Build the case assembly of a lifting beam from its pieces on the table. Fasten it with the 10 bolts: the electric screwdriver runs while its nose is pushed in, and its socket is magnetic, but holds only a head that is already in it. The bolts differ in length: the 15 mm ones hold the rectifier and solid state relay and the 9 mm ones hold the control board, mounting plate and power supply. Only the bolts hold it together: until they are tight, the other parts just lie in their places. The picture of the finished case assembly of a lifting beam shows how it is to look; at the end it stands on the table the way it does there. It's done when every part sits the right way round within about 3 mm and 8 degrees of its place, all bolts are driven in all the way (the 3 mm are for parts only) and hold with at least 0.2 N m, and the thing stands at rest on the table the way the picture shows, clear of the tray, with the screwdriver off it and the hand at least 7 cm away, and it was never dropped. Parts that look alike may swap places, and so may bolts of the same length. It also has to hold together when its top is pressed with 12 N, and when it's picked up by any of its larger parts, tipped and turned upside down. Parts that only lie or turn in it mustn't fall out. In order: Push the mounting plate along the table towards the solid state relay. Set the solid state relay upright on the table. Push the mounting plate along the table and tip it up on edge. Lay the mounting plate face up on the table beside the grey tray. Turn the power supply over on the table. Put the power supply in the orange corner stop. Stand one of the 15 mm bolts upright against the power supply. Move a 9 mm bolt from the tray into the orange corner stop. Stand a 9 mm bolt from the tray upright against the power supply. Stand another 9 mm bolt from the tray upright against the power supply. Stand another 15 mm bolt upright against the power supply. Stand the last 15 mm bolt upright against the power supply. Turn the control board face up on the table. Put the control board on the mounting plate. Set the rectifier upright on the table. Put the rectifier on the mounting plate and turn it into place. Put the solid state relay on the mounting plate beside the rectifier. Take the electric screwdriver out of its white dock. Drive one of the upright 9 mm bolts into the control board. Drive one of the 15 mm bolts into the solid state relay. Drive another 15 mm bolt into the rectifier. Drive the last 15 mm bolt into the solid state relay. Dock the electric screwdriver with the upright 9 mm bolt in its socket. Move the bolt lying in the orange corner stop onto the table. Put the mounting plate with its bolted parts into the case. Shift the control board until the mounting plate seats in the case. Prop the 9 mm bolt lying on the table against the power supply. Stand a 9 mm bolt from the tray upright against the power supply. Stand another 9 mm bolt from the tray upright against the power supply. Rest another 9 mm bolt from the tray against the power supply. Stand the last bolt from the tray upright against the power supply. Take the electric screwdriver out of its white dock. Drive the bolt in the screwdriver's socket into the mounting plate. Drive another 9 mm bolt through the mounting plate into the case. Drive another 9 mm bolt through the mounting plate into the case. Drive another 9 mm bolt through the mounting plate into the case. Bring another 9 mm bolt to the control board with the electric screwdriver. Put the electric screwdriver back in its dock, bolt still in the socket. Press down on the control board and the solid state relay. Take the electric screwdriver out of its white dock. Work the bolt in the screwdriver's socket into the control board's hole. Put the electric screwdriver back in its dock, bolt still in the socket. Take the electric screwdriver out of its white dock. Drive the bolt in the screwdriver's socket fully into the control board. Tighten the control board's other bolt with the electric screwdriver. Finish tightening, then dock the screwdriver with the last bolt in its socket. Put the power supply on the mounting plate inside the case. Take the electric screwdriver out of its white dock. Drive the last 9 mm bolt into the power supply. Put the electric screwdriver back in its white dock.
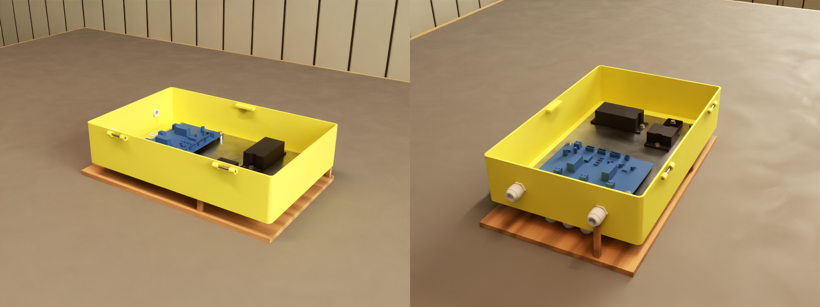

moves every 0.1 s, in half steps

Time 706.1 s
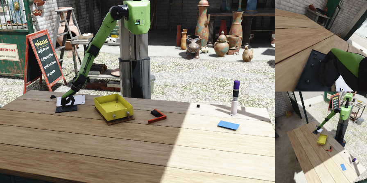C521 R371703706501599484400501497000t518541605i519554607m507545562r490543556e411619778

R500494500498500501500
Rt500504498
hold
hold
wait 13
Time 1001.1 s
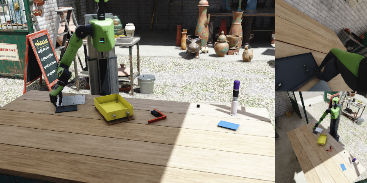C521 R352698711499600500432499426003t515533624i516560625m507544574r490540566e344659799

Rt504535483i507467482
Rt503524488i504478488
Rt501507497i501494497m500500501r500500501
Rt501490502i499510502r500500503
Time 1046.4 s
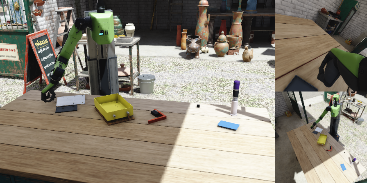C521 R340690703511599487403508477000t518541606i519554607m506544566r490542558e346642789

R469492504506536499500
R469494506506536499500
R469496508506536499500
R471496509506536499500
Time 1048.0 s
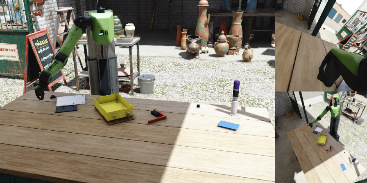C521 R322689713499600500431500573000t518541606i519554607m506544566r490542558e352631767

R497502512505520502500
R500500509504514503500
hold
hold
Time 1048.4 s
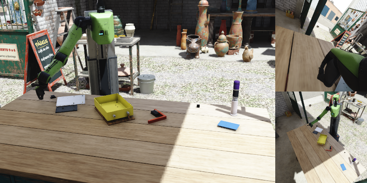C521 R322690715498600502439497579000t518541606i519554607m506544566r490542558e353630765

R498500501500500500500
hold
hold
hold
B500500502
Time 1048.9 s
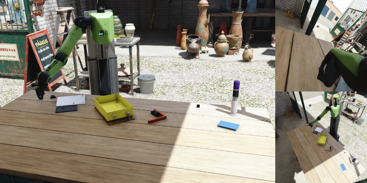C521 R322690715498600502439497579000t518541606i519554607m506544566r490542558e352630765

R508498498 B500500510
R523498492498496496500 B500500524
R544496481496492495500 B500500540
R557494475494490492500 B500500553
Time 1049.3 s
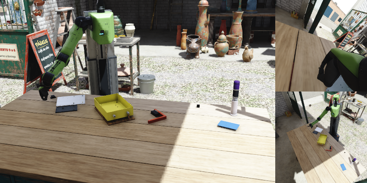C521 R334689707500600501433499574000t518541606i519554607m506544566r490542558e359630761

R560496478494490492500 B500500564
R554496483496490491500 B500500571
R546498489497492493500 B500500576
R532498494497494495500 B500500577
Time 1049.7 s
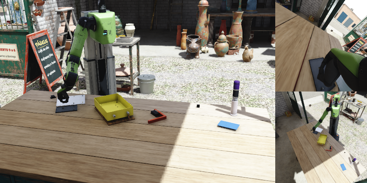C521 R375688691506600499416505554000t518541606i519554607m506544566r490542558e382632751

R518500496 B500500575
R502500499 B500500569
R485500501501502502500 B500500559
R470502501500506504500 B500500548
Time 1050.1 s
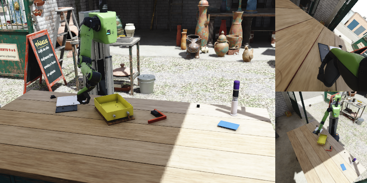C521 R408688685507600500407506535000t518541606i519554607m506544566r490542558e402632745

R457502498501508506500 B500500534
R445504495502510508500 B500500519
R438502494502510510500t499502499
R440504495500510509500
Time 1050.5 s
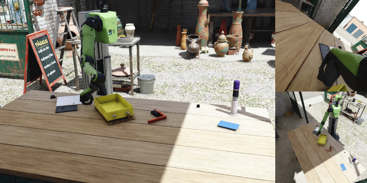C521 R409689683500600501406500535000t518541606i519554607m506544566r490542558e406631742

R454502495501508506500
R474500497500506504500t500502499
R490500498
R496500502
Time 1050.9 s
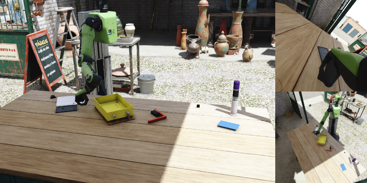C521 R402690682497600501408497539000t518541605i519554607m506544566r490542558e403629741

hold
hold
hold
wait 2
R500502500
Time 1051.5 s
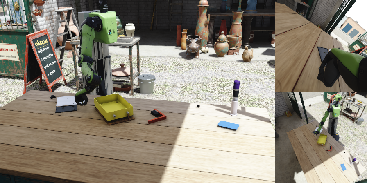C521 R401690682497600501408497539000t518541605i519554607m506544566r490542558e403629741

R500514500e500514500
R500528500e500530500
R501534502e500538500
R500526500e500528500
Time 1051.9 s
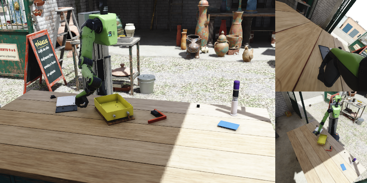C521 R401694682497600501408497539000t518541605i519554607m506544566r490542558e403634741

R500512500
hold
hold
hold
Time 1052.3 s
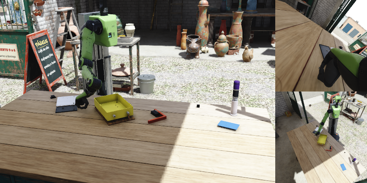C521 R401696682497600501408497539000t518541605i519554607m506544566r490542558e403636741

hold
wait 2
R504512500499500498500
R508526498498500496500
R508530498
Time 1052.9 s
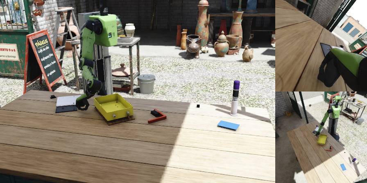C521 R402699682498600500408498539000t518541605i519554607m506544566r490542558e404636741

R504524500499498498500
R501520502499498498500
R500516500499500498500t501502499
R500510500
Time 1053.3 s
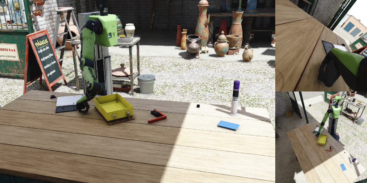C521 R403703682500600500408500539000t518541606i519554607m506544566r490542558e406636741

hold
hold
R500500500
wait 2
R500502500
R500506500
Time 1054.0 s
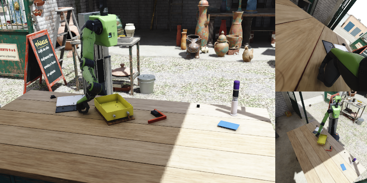C521 R403704682500600500408500539000t518541606i519554607m506544566r490542558e406636741

R501508502
R500508500
R500506500500500500500
hold
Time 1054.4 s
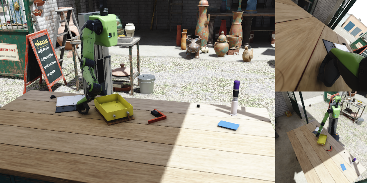C521 R403705682500600500408500539000t518541605i519554607m506544566r490542558e406635741

Rt500502499
hold
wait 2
Rt500501500i500499500
Rt500499500i500501500
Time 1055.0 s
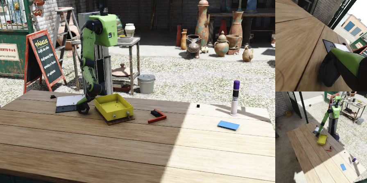C521 R403705682500600500408501539000t518541606i519554607m506544566r490542558e407635741

hold
hold
Rt500499500i500501500m500500502r500499502
Rt500499501m500499505r500499505
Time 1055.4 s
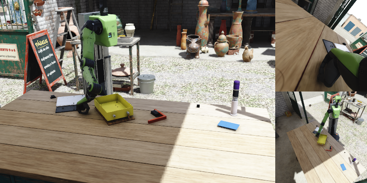C521 R403705682500600500408501539000t518540606i519555607m506544566r490542558e407635741

Rt500498501i500501501m500500505r500499506
Rt499498501i499501501m500500505
Rt499497500i499502500m500500502r500500503
Rm500500502
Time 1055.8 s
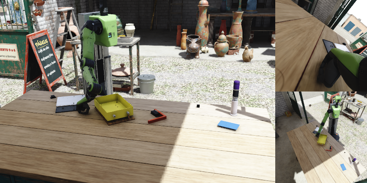C521 R403705682500600500408500539000t518537607i518557608m506543572r490540565e407635741

Ri500501500m500500502
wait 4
Rt500499500i500501500
R500496500t500498500i499502500
R500492500
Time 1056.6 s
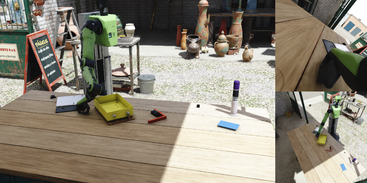C521 R403705682500600500408500539001t517535606i518559608m506543574r490540566e406635741

R505486506501500502500
R513482514502500504500i500501500
R514484516
R507492510
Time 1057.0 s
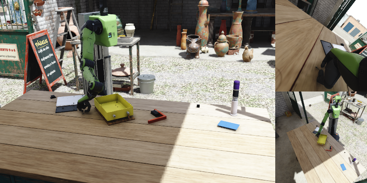C521 R404702684499600500408499539003t517534606i518560608m506543574r490540566e405637743

hold
hold
hold
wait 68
R500498500
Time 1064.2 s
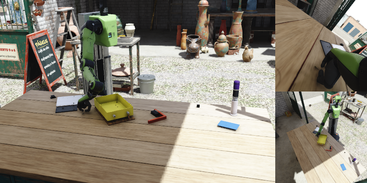C521 R405702685498600501408498539003t517534606i518560608m506543574r490540566e405637743

R500488500e498492501
R500472500e498476501
R501458502e498460501
R501454502e499454503
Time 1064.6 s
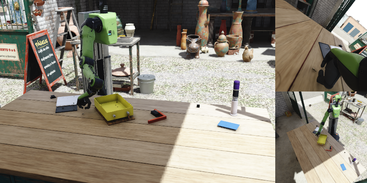C521 R405695685498600500408498539003t517534606i518560608m506543574r490540566e405633743

R501462502e499462503
R500480500
R500494500500500500500
hold
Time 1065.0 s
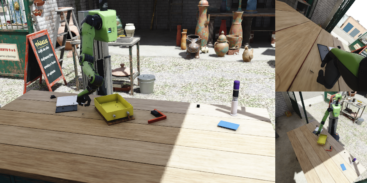C521 R405692685498600500408498539003t517534606i518560608m506543574r490540566e405628743

hold
hold
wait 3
R497504499499496498500
R491514500497488499500
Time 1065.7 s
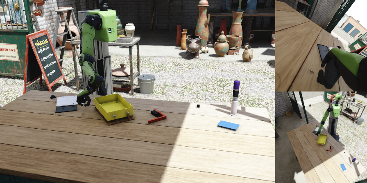C521 R405692685498600500407498538003t517534606i518560608m506543574r490540566e405628743

R487522495494480496500
R487522486491474495500
R491516476488470493500
R495510467485468492500
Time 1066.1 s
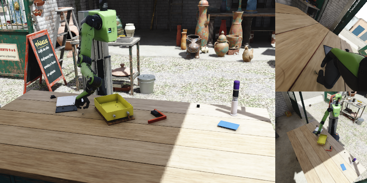C521 R402696682502600494402503521003t517534606i518560608m506543574r490540566e399632747

R499504461483468492500
R502498457481468492500
R505494454479468492500
R506490453479468492500
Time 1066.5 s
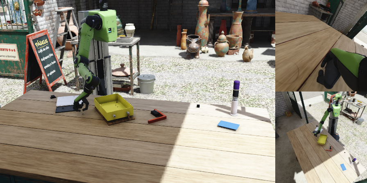C521 R403696672510598483400510497003t517534606i518560608m506543574r490540566e394633749

R508488452477468493500
R510484451477468493500
R511480453478470495500
R512478455478470495500
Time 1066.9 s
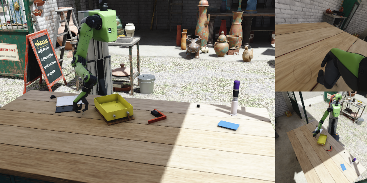C521 R405693662519594471404512474003t517534606i518560608m506543574r490540566e389633750

R512476455476470496500
R513474456476468496500
R512474461477470498500
R510472464477470498500
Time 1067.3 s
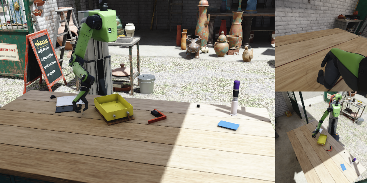C521 R408687653529588462413508452003t517534606i518560608m506543574r490540566e384632750

R508470465477470498500
R508474470478468500500
R507474472476468500500
R505476478478468501500
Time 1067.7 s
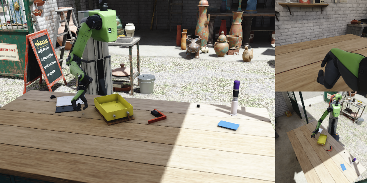C521 R411682646539581455426498433003t517534606i518560608m506543574r490540566e379631751

R503476483478468501500
R498478487479468503500
R495482494479468503500
R491486500480468505500
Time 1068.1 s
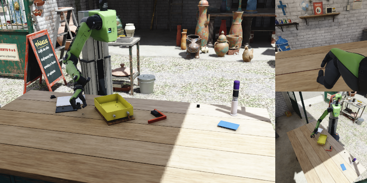C521 R411677643547574453443485419003t517534606i518560608m506543574r490540566e373629752

R487492506481468507500
R481498511482466509500
R474506521485466510500
R465512530487466510500
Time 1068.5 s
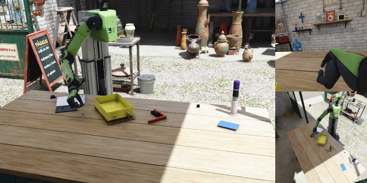C521 R408676646554572456465472411003t517534606i518560608m506543574r490540566e366626754

R455518541490466511500
R444526551491466513500
R434530558495468513500
R428532563498470514500
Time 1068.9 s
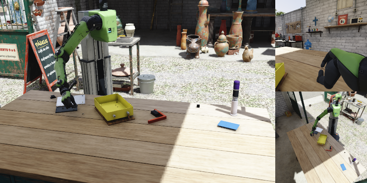C521 R396682656557574465490464407003t517534606i518560608m506543574r490540566e357622758

R424532565501472515500
R423532565502476514500
R423528565505480515500
R421524566507482514500
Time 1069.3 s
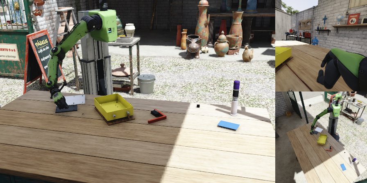C521 R380689669554581476510465407003t517534606i518560608m506543574r490540566e349617761

R418520565509484514500
R418518565510484515500
R420516564510486515500
R417512563511486515500
